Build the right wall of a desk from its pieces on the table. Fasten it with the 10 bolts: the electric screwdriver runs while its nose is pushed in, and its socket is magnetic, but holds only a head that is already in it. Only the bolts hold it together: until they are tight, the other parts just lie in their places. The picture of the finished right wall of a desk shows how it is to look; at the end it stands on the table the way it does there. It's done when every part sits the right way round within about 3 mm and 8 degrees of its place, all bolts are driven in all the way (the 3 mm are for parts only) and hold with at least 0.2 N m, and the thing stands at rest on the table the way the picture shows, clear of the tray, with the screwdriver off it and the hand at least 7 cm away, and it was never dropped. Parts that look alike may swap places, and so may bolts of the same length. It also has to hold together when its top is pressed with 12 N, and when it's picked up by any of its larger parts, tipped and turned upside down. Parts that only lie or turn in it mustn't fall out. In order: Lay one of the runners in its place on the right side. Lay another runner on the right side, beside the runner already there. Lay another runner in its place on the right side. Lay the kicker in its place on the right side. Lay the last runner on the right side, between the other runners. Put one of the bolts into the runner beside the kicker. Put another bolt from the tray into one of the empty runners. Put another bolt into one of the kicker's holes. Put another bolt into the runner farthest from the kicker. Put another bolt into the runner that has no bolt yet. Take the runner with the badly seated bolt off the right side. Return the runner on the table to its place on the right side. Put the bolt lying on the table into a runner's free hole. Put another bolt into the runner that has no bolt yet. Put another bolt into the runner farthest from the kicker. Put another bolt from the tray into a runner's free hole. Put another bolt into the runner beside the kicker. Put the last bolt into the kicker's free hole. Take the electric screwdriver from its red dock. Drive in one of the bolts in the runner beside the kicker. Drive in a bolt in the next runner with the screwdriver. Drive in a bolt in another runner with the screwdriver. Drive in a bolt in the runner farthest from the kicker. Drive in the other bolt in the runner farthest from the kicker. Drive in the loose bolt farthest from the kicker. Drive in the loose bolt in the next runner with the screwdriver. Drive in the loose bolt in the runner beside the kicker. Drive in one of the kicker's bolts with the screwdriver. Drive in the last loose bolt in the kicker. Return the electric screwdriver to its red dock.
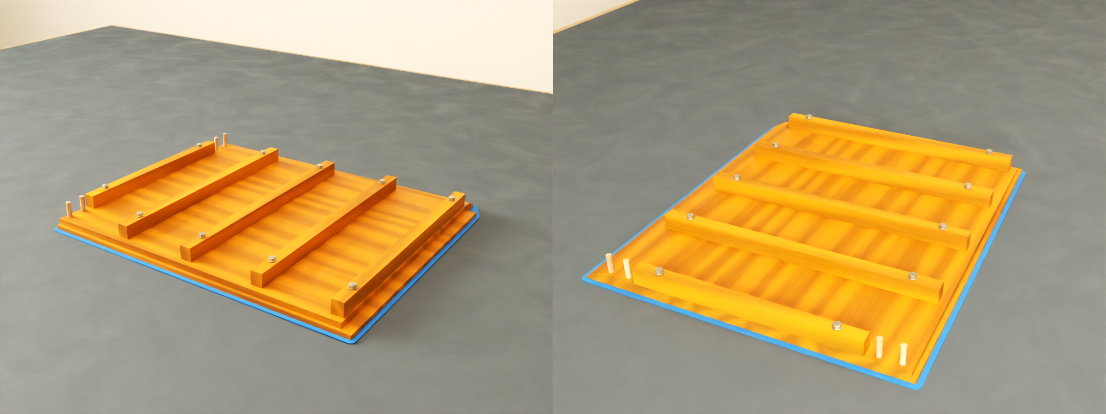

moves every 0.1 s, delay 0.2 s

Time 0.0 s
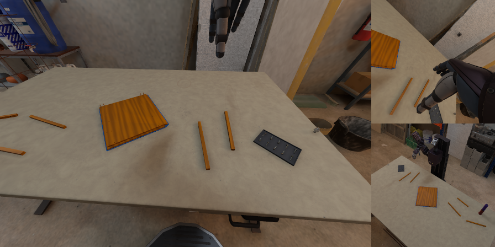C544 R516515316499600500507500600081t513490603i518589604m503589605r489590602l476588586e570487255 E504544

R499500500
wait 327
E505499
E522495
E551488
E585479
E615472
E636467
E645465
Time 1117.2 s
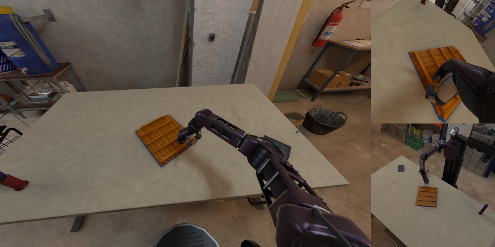C546 R501639345508598483406513531002t515529587i514552599m506537562r492534555l482532550e566593299 E495545

Rt502504487i501491501
hold
Rt501500497
hold
hold
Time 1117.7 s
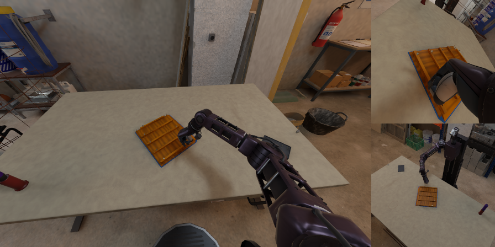C546 R501639345508598483406513531000t517537569i514541605m506537562r492534555l481532550e566593299 E495545

B508500500
B522501500
B537501501
B545501501
R499502503500500500500 B545501501
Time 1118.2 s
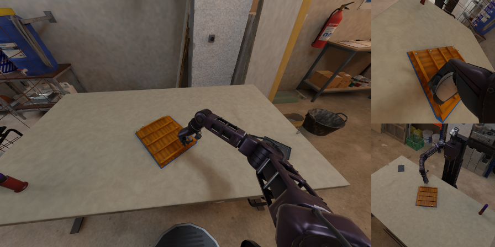C545 R501638346508598483406513531000t518537568i515541605m506537562r492534555l481533550e565593304 E495546

B536501501
B522501500
hold
hold
R499498497
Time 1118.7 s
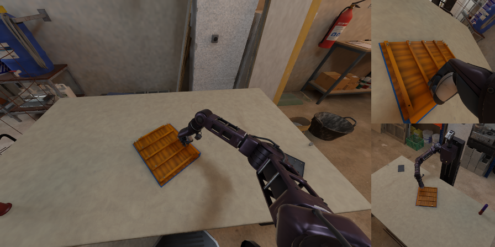C546 R502639344508598483406513531000t518537568i515541605m506537562r492534555l481533550e567593297 E495545

hold
hold
hold
hold
hold
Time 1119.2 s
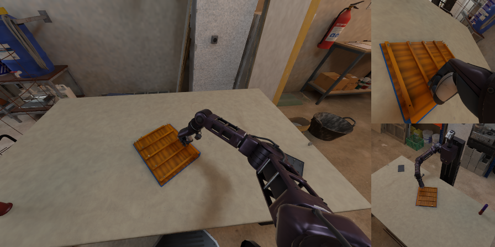C546 R501639345508598483406513531000t518537568i515541605m506537562r492534555l481533550e566593299 E495545

hold
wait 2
R499500500
R499501502501501499500
R500502507502502497500
R502504514502503495500
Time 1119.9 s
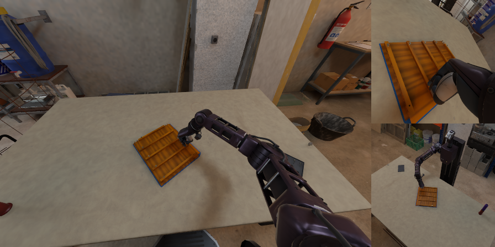C545 R501639345508598483406513532000t518537568i515541605m506537562r492534555l481533550e566593299 E495545

R502507519503504493500
R503510520504504492500
R502511519504504492500
R501512516503503494500
R500511511502502496500
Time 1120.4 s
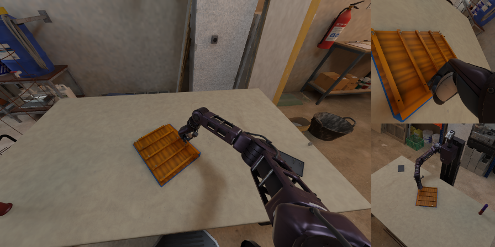C546 R503643354518597487410522538000t518537568i515541605m506537562r492534555l481533550e559591303 E495545

R499508505502501497500
R499505501
hold
hold
hold
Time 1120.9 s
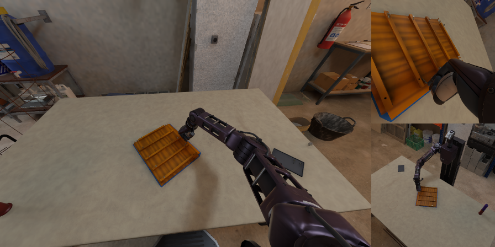C546 R504648359523597489413526541000t518537568i515541605m506537562r492534555l481533550e555591304 E495545

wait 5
R499501499
R499502499
R499503499
R499505498
R499505498
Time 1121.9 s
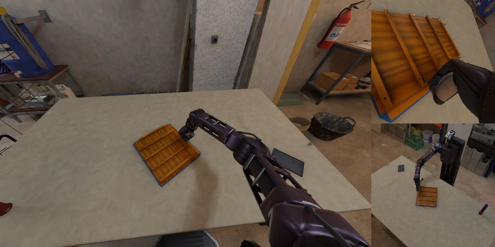C546 R504649359523597489413526541000t518537568i515541605m506537562r492534555l481533550e554592303 E495545

R499505499
R499505499
R499504499
R499502499
R499501499
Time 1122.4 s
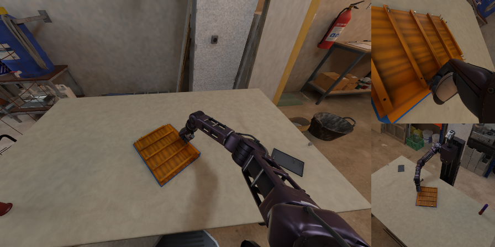C546 R504652359523597489413526541000t518537568i515541605m506537562r492534555l481533550e554593303 E495545

R499501499
R499501499
R499502499
hold
hold
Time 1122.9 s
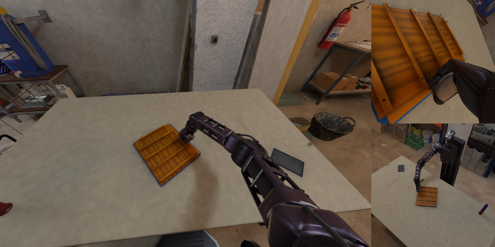C546 R504653359523597489413526541000t518537568i515541605m506537562r492534555l481533550e553593303 E495545

R499500499
hold
hold
hold
hold
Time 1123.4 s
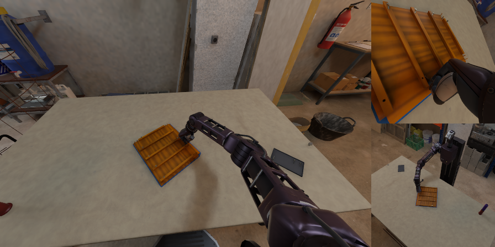C546 R504653358523597489413526541000t518537568i515541605m506537562r492534555l481533550e553593303 E495545

hold
R499500499
hold
R499501499
hold
R499501499
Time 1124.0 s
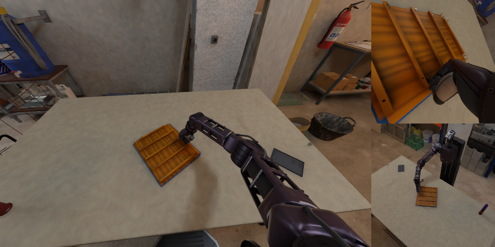C546 R504654359523597489413526541000t518537568i515540605m506537562r492534555l481533550e553593303 E495545

hold
hold
R500501499
R499501500
hold
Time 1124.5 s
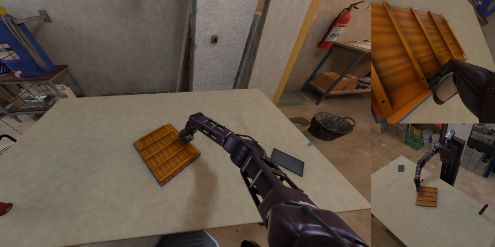C545 R504654359523597489413526541000t518537568i515540604m506537562r492534555l481533550e553593303 E495545

hold
R499500500
hold
R499501501
R499501501
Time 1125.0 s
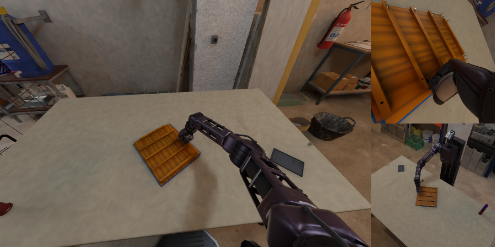C545 R503654359523597489413526541000t518537568i515540604m506537562r492534555l481533550e552593303 E495545

R499500501
R498500501
hold
hold
hold
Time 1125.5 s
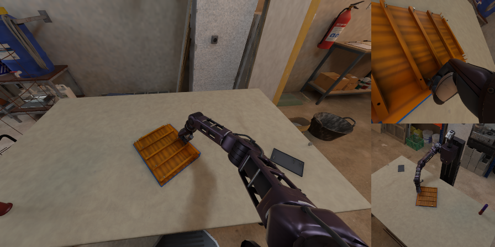C545 R503654360523597489413526541000t518537568i515539604m506537562r492534555l481533550e551593303 E495545

hold
Re492515492
Ri499502501
hold
R500499499
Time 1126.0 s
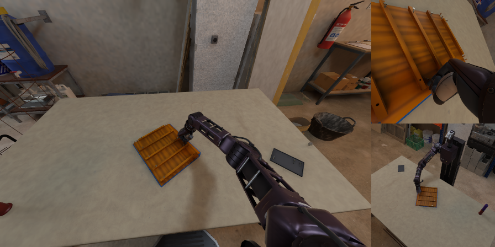C545 R503654360523597489413525541000t518537568i515540604m506537562r492534555l481533550e549597301 E495545

R500497499
R500493499
R500490500i500501500
R499489502
R500489504i500501500
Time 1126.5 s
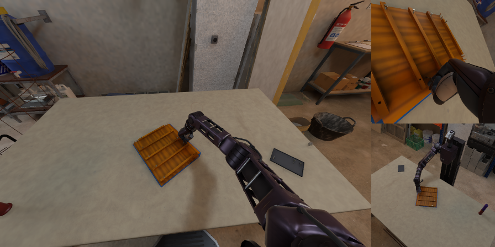C546 R503652360523597489413526541000t518537568i515540604m506537562r492534555l481533550e550596302 E495545

R502489506
R504491507i500501501
R504494508
R504497507
R502498505i500501500
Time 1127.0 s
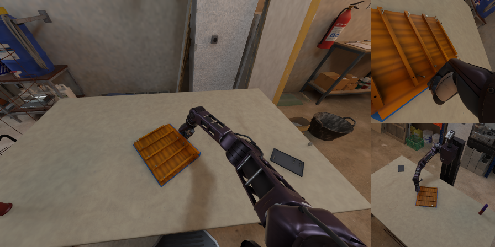C546 R505647364523597489413526541000t518537568i515539604m506537562r492534555l481533550e549593304 E495545

R501498502
hold
Ri500499500
hold
Ri500499500
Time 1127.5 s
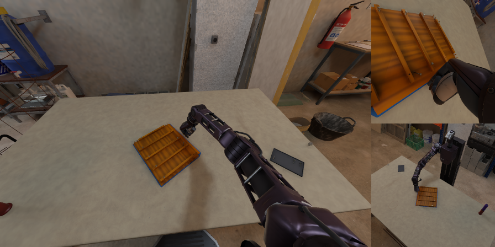C546 R506647365523597489413526541000t518537568i515540604m506537562r492534555l481533550e548592304 E495545

Ri500501500
hold
hold
hold
Ri499501501
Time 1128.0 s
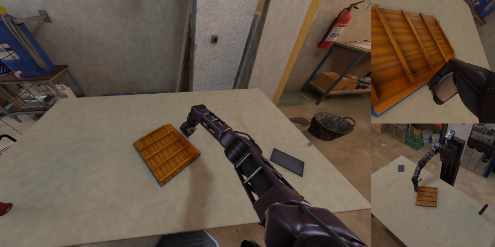C546 R506647365523597489413526541000t518537568i515538604m506537562r492534555l481533550e548592304 E495545

hold
hold
Ri500501501
hold
hold
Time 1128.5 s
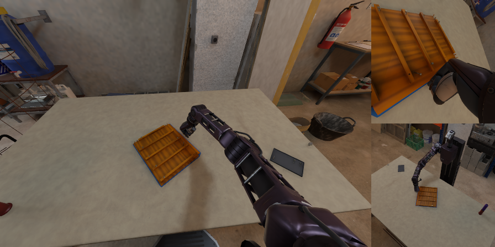C546 R506647365523597489413526541000t518537568i515540604m506537562r492534555l481533550e548592304 E495545

hold
hold
hold
hold
hold
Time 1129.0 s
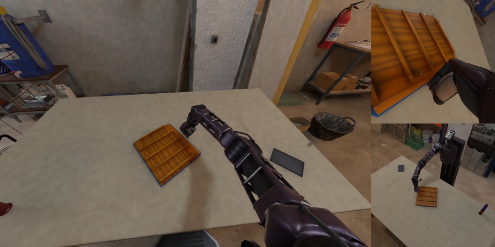C546 R506647365523597489413526541000t518537568i515539604m506537562r492534555l481533550e548592304 E495545

hold
hold
hold
hold
hold
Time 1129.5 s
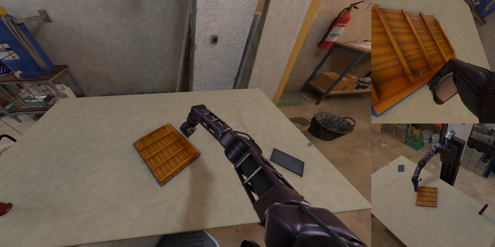C546 R506647365523597489413526541000t518537568i515539604m506537562r492534555l481533550e548592304 E495545

hold
hold
hold
hold
hold
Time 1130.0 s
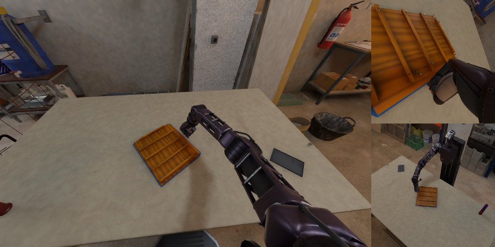C546 R506647365523597489413526541000t518537568i515539604m506537562r492534555l481533550e548592304 E495545

hold
hold
hold
hold
hold
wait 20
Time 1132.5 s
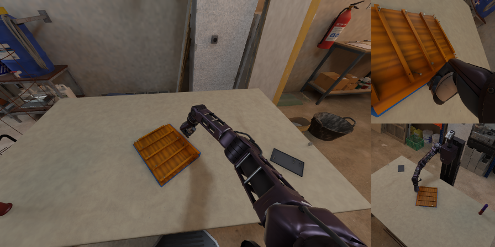C546 R506647365523597489413526541000t518537568i515539604m506537562r492534555l481533550e548592304 E495545

hold
hold
hold
hold
hold
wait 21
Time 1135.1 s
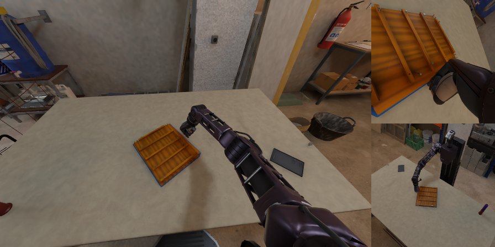C546 R506647365523597489413526541000t518537568i515539604m506537562r492534555l481533550e548592304 E495545

hold
hold
hold
hold
hold
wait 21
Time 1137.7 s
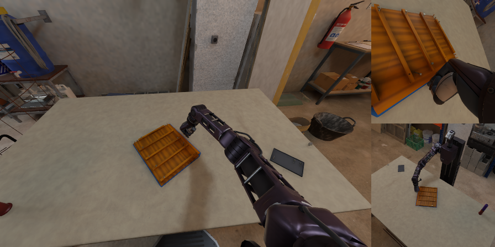C546 R506647365523597489413526541000t518537568i515539604m506537562r492534555l481533550e548592304 E495545

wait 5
R499498499
R499495500
R499491499
R499490498
R500490498
R499491499
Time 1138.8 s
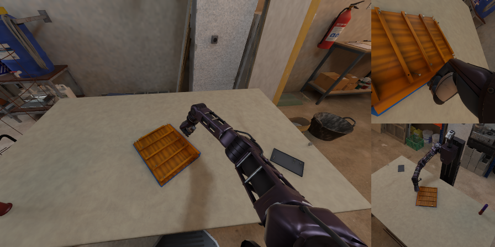C546 R506644365523597489413526541000t518537568i515539604m506537562r492534555l481533550e549591305 E495545

R499493499e503494503
hold
R499499499
hold
hold
